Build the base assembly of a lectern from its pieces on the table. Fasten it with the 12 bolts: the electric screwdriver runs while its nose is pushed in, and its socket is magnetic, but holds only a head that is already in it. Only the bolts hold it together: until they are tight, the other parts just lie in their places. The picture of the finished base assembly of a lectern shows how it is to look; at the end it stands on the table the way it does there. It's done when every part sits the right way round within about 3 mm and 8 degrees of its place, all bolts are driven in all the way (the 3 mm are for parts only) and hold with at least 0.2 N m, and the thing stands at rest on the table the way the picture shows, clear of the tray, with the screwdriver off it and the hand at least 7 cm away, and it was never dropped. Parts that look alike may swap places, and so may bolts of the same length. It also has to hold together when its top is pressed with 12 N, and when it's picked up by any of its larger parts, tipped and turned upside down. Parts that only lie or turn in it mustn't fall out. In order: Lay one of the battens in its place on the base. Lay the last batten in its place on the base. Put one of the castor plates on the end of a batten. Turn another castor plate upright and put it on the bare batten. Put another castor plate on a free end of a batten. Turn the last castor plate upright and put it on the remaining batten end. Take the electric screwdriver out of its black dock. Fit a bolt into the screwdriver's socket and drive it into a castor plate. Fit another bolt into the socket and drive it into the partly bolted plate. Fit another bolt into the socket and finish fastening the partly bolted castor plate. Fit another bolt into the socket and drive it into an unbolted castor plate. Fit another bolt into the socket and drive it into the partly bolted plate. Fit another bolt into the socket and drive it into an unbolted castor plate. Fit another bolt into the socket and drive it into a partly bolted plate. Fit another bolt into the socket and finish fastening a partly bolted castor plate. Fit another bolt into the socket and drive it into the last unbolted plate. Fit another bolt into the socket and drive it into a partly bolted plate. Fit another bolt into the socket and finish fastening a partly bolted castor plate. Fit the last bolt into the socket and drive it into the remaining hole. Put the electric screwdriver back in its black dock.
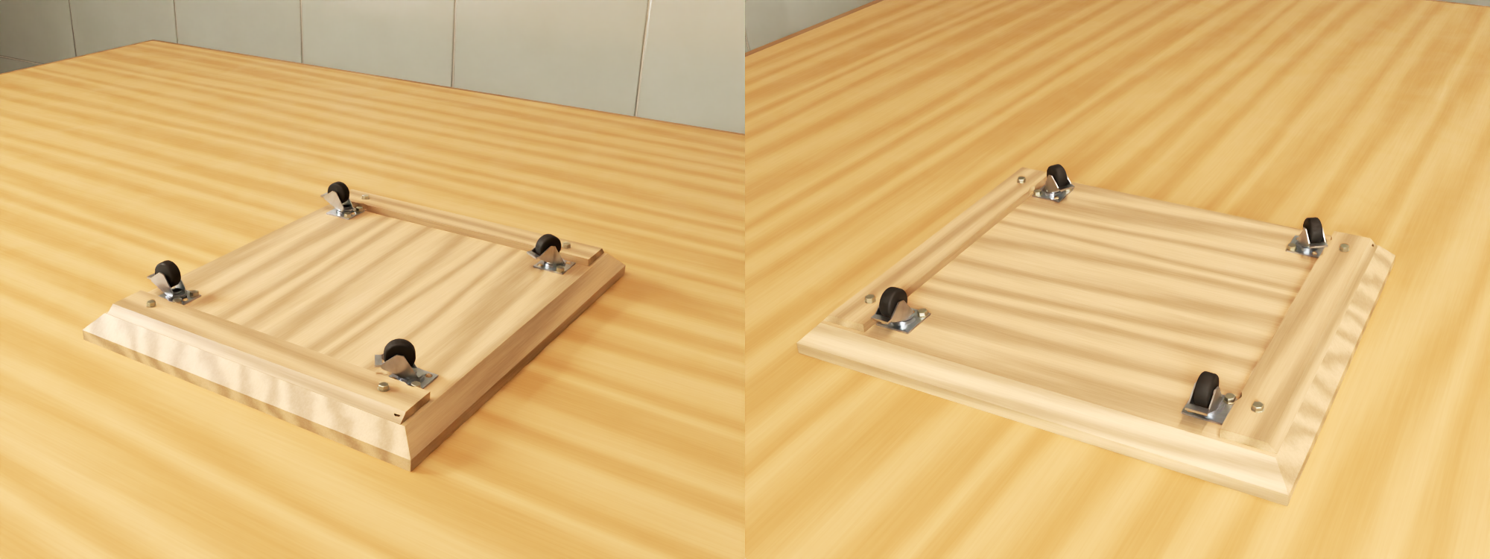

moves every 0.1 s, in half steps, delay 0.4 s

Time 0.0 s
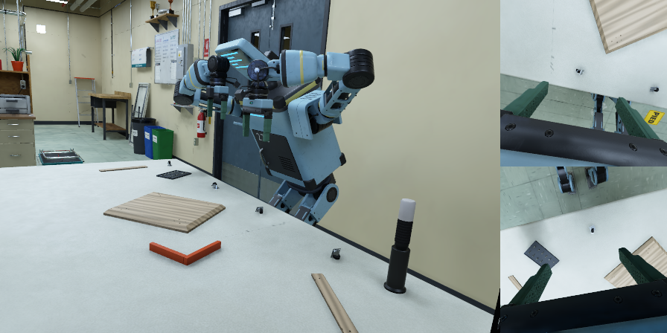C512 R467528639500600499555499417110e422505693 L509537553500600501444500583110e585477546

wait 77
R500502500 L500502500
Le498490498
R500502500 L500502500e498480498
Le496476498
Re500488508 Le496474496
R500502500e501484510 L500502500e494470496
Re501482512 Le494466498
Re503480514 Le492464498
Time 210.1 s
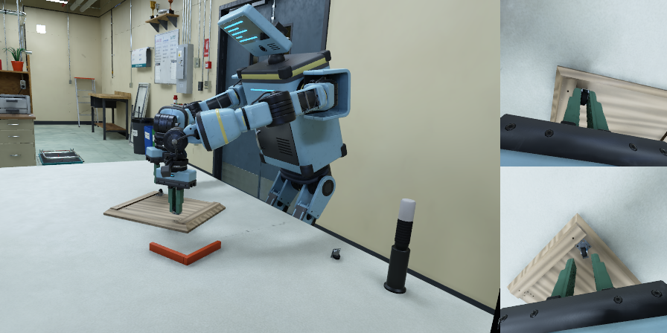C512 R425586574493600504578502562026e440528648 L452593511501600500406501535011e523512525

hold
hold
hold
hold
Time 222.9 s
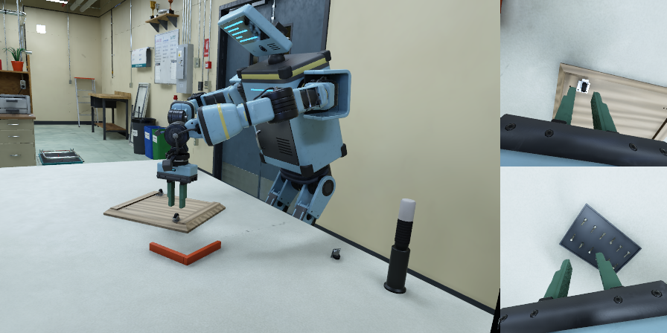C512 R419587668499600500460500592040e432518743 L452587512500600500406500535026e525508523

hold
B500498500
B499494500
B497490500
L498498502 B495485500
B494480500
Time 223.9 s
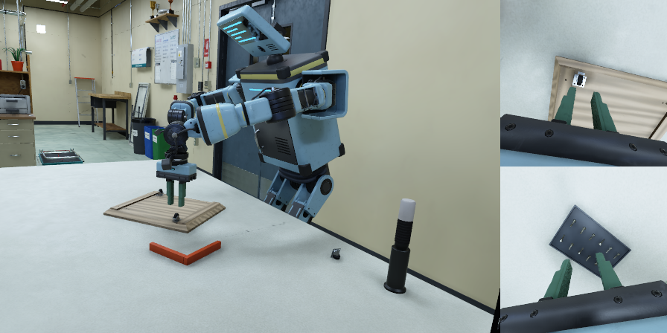C512 R417587674499600500460500592040e430518749 L450587518500600501406500535026e523508529

B490466500
B490464500
B490463499
B489463499
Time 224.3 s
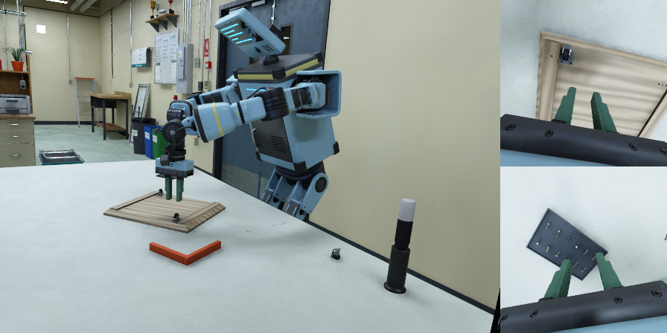C512 R413587687499600500460500592040e426518762 L446587531500600500406500535026e518508542

B489463500
B490464500
B491466500
B491468499
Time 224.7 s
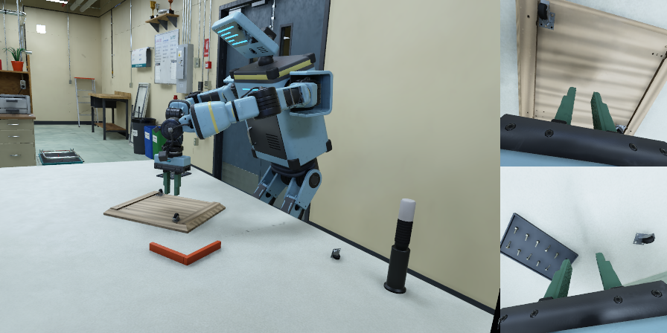C512 R408588704499600500460500592040e422518778 L440587547500600500406500535026e513508558

R500500498 B491471500
B492475500
B494478500
B495482499
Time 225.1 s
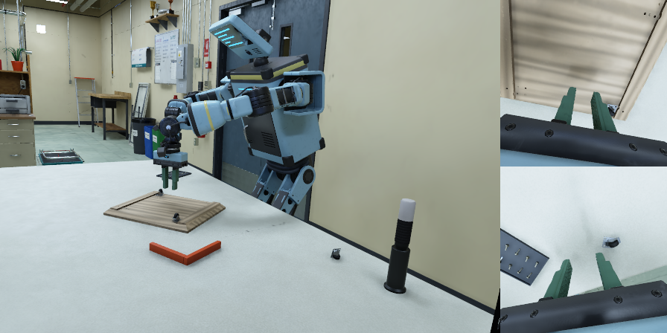C512 R403588719499600500460500592040e417518793 L435587562500600500406500535026e508508573

B496486500
B498491500
hold
hold
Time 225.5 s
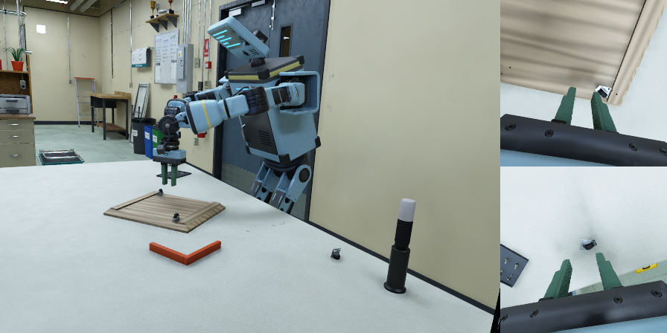C512 R400588729499600500460500592040e414518803 L432587572500600500406500535026e505508583

hold
hold
hold
hold
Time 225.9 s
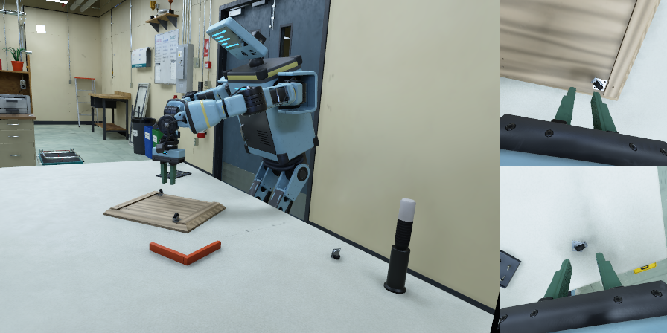C512 R399588731499600500460500592040e413518805 L432587574500600500406500535026e504508585

hold
hold
hold
hold
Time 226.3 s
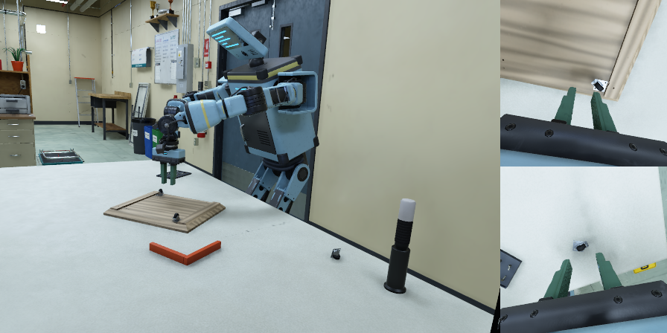C512 R399588731499600500460500592040e413518805 L432587574500600500406500535026e504508585

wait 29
R500500500500496500492
R500502500500486500500
R500504500500474500500
R498506498500458500500
R498506498500442500500
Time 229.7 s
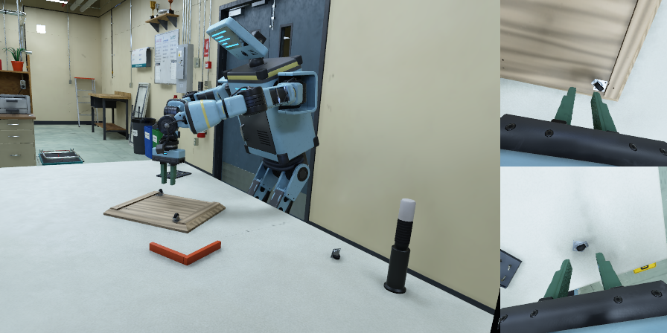C512 R399588731499600500459500591032e413518805 L432587574500600500406500535026e504508585

R496508498500428500500
R496508498500422500500
R498508498500420500500
R498508498500420500500
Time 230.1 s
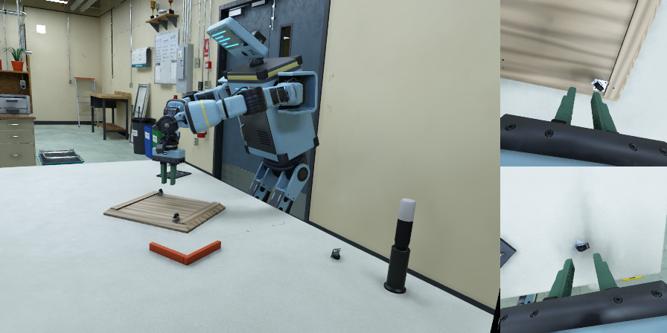C512 R399589730499600500433500575032e413518805 L432587574500600500406500535026e504508585

R498508498500420500500
R498510498500420500500e496494496
R498510498500420500500
R498508498500424500500
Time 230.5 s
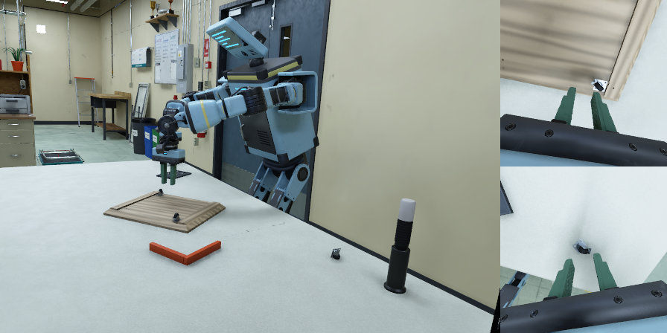C512 R398590730499600500403499524032e412519804 L432587574500600500406500535026e504508585

R500508500500432500500
R498504500500446500500
R498502500500464500500
R500502498500478500500
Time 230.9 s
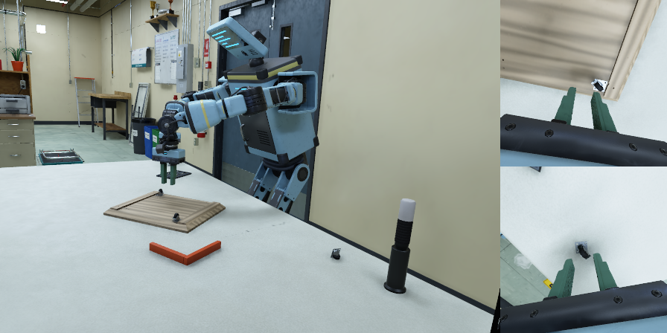C512 R397592729499600500406499465032e412518803 L432587574500600500406500535026e504508585

hold
hold
hold
hold
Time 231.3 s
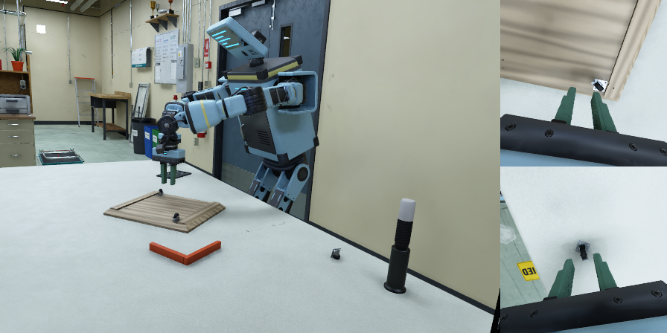C512 R397593729499600499421499439032e412518803 L432587574500600500406500535026e504508585

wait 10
R500500500500500500494
R500504500
R500510500
R500518500
R498522502
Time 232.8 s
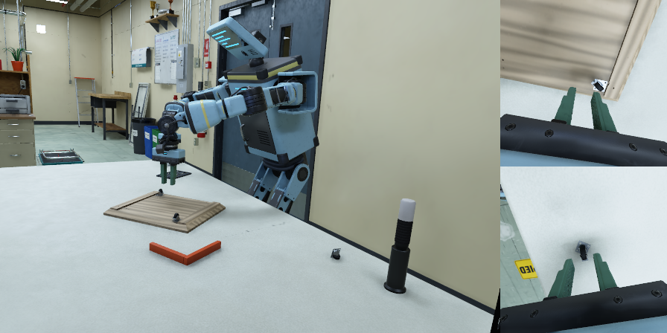C512 R397593729499600499421499438032e411518803 L432587574500600500406500535026e504508585

R498522502
R500520500
R500518498
R500516498
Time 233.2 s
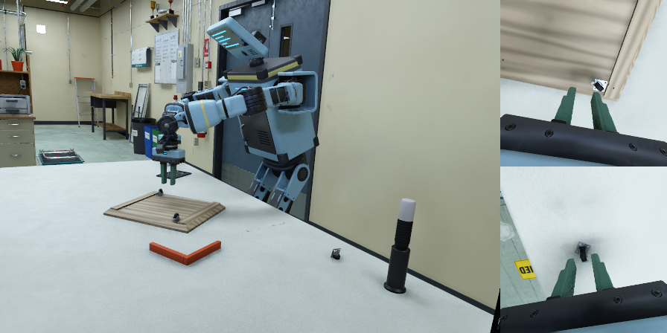C512 R397596729499600499421499438026e412520802 L432587574500600500406500535026e504508585

R500512500
R502508500
hold
hold
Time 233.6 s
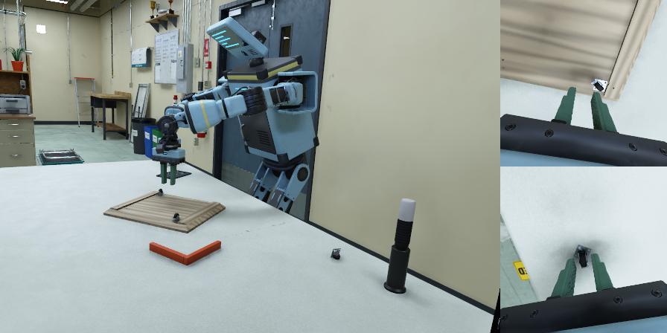C512 R397600729499600499421499438026e412521801 L432587574500600500406500535026e504508585

R498500500500500500474
hold
hold
hold
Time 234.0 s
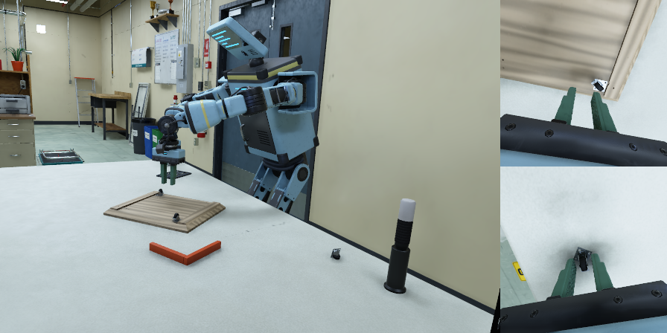C512 R397602729499600499421499438026e412522801 L432587574500600500406500535026e504508585

hold
hold
hold
hold
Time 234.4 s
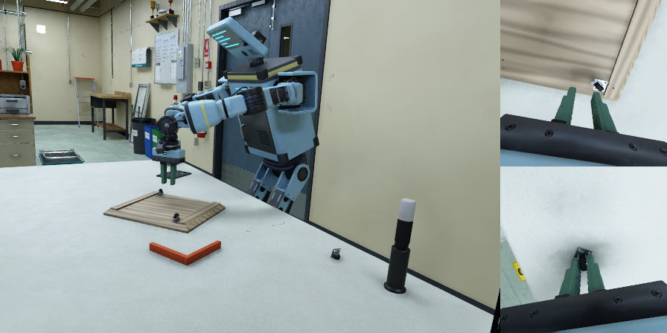C512 R397602729499600499421499438011e412522801 L432587574500600500406500535026e504508585

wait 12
R502496500
R502488500
R502482494500494500500
R507476486500484500500
R518474473500470500500
R528476458500454500500e482498469
R535480444500440500500
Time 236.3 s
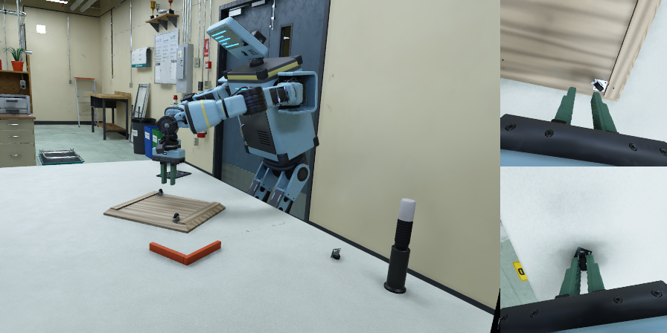C512 R397599729499600499422499437011e411521801 L432587574500600500406500535026e504508585

R540484435500430500500
R544488431500424498500
R544488429500422500500
R542488429500424500500
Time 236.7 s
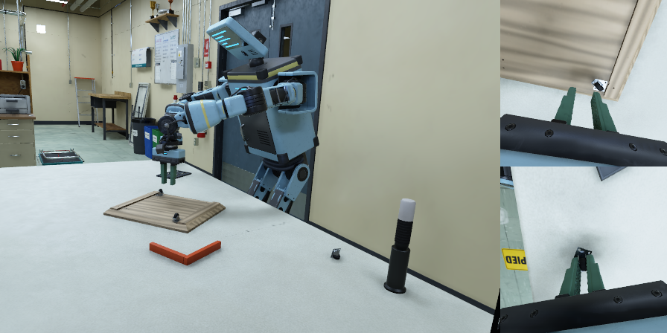C512 R403594720499600499447499415011e408521795 L432587574500600500406500535026e504508585

R542490431500424500500
R542490431500422500500
R544492431500422500500e485498419
R544492431500422500500
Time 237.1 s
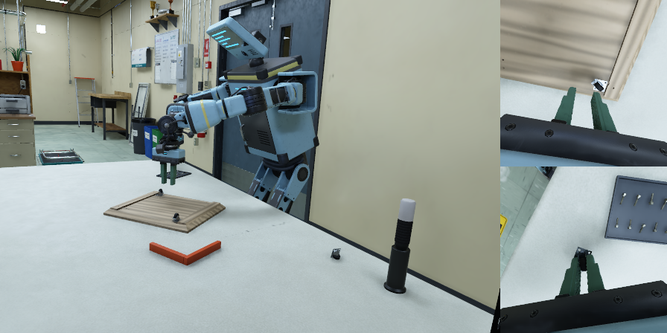C512 R413592705500600499503499400011e404524781 L432587574500600500406500535026e504508585

R544492431500422500500
R542490431500422500500
R542488429500422498500
R542486429498422498500
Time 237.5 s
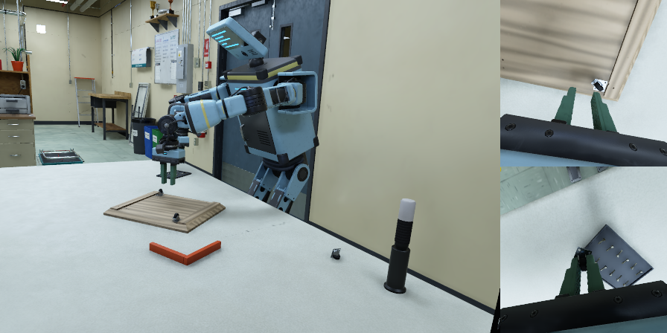C512 R422590690500600499558500419011e401525763 L432587574500600500406500535026e504508585

R544488429498422500500
R544490433500428500500
R539492444500436500500
R529494456498448500500
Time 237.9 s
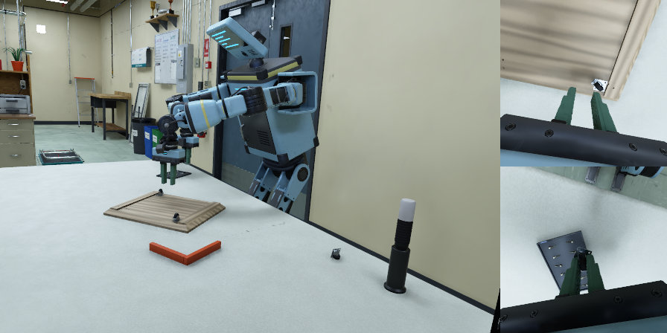C512 R432587674501600500594499465011e402523745 L432587574500600500406500535026e504508585

R518496469498464500500
R511496481500480500500
R504498492500492500500
hold
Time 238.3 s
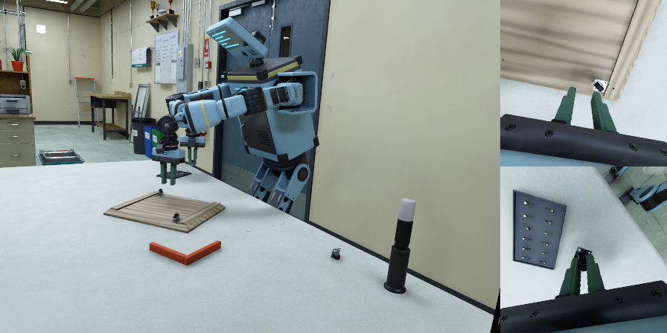C512 R440586662501600500599499513011e405521731 L432587574500600500406500535026e504508585

R500500500500500500500
hold
R500500500
hold
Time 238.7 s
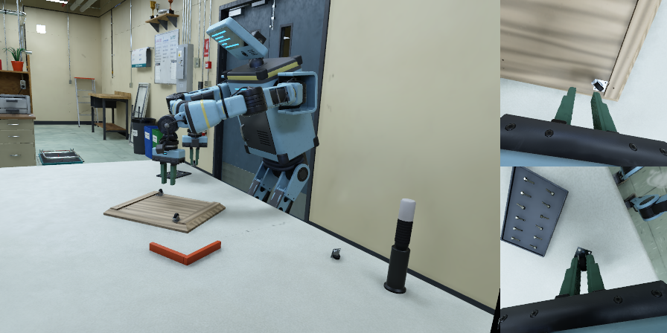C512 R442585660501600500597499523011e406520728 L432587574500600500406500535026e504508585

B501502500
B502505500
B503509500
B504512500
B504515500
B505518500
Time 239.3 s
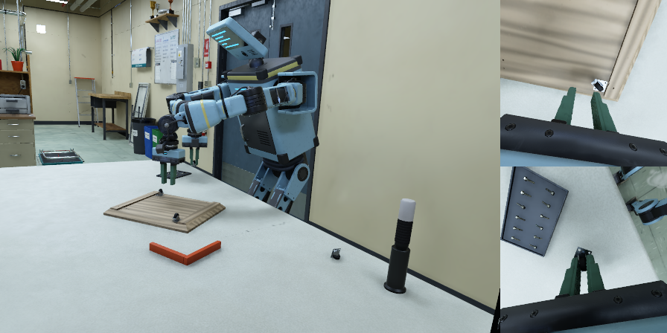C512 R442585659501600500597499523011e406520727 L432586573500600500406500535026e504508584

B507521500
B508523500
B508525499
R500500500 B509528499
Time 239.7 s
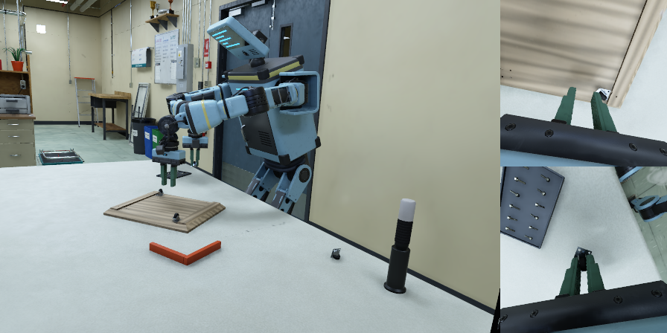C512 R444585652501600500597499523011e408520720 L434587567500600500406500535026e506508578

B510531500
B511532500
B511534500
B511535500
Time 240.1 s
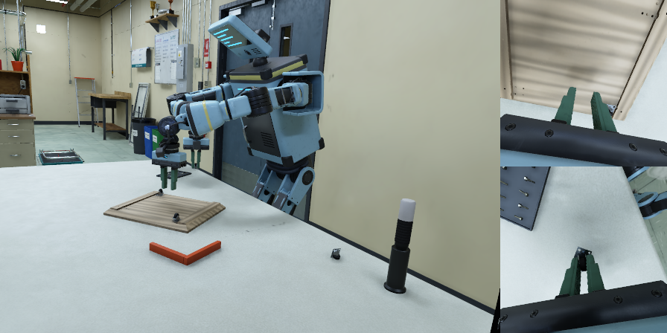C512 R447585641501600500597499522011e411520710 L436587556500600500407500536026e509508567

B512537500
B512538499
B512539499
B513539500
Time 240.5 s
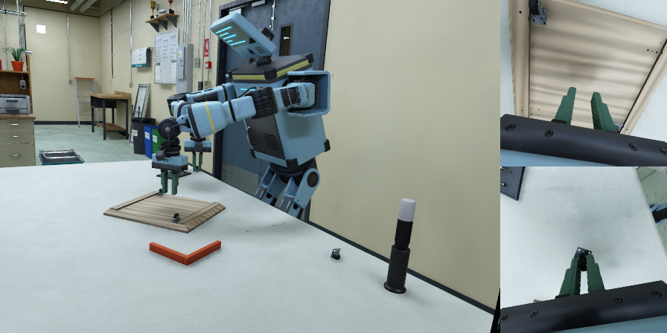C512 R451585626501600500597499522011e415520694 L441587541500600500407500536026e513508551

B513539500
B513539499
B512538499
B512538500
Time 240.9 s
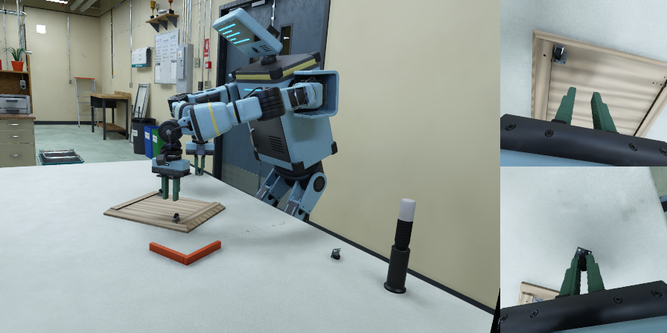C512 R456585609501600500597499522011e420520677 L445587524500600500407500536026e518508534

B512537500
B512536500
B511534500
B511533500
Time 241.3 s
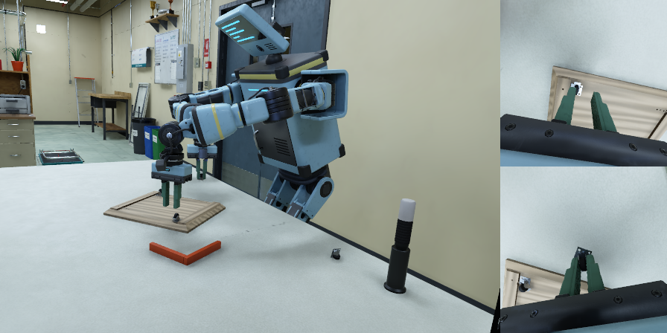C512 R460585592501600500598499522011e425520661 L450587507500600500407500536026e522508517

B510531499
B509529499
B509527500
B508524500
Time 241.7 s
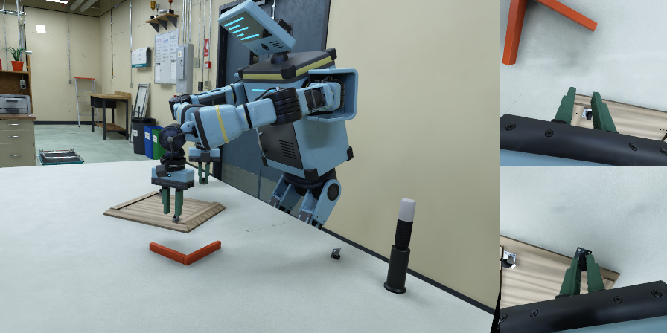C512 R464585577501600500598499522011e429520645 L454587491500600500407500536026e526508502

B507521500
B506519500
B505516500
B504513500
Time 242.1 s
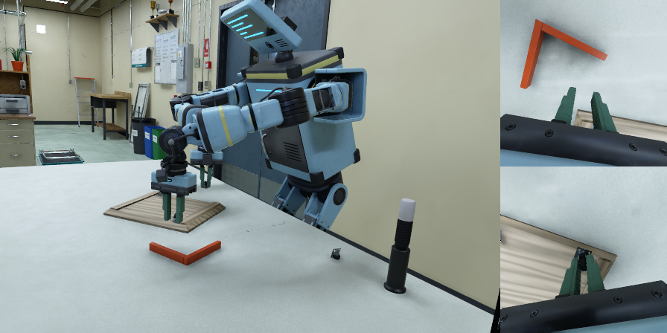C512 R468585565501600500598499522011e432520633 L457587479500600501407500536026e530508490

B503510500
B502506500
B501503500
hold
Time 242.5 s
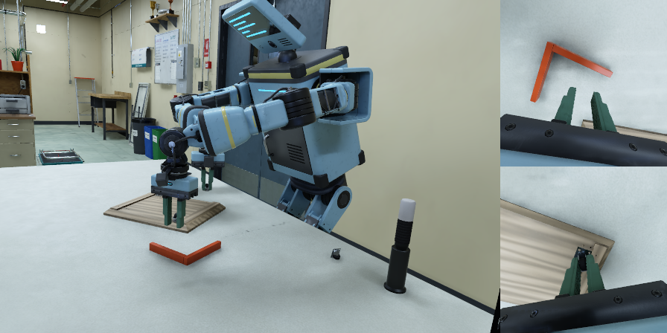C512 R470585557501600500598499522011e434520626 L459587472500600501407500536026e532508482

hold
hold
hold
hold
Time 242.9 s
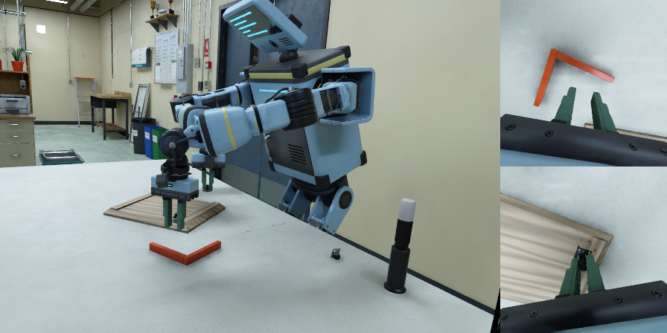C512 R470585556501600500598499522011e435520624 L459587470500600500407500536026e532508481

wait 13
R500504500
R500512502
R502524504
R502534504502498500500
R502538504
R502534502
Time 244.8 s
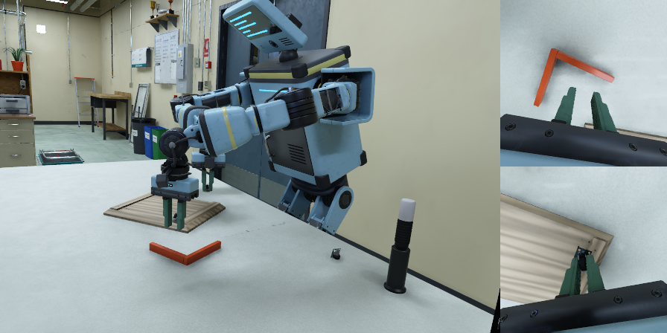C512 R470586556501600500598499522011e435521624 L459587470500600500407500536026e532508481

R500526502
R500516502
hold
R500502500
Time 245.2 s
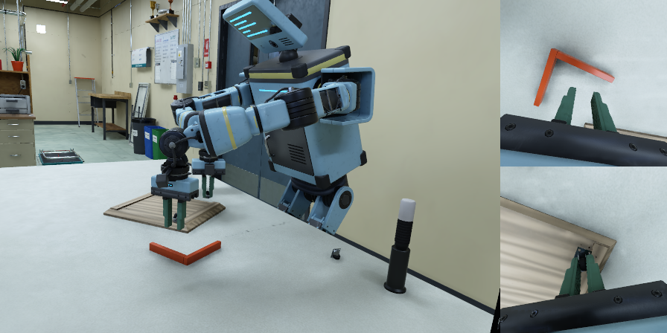C512 R471593557501600501597499523011e436525624 L459587470500600500407500536026e532508481

hold
hold
hold
hold
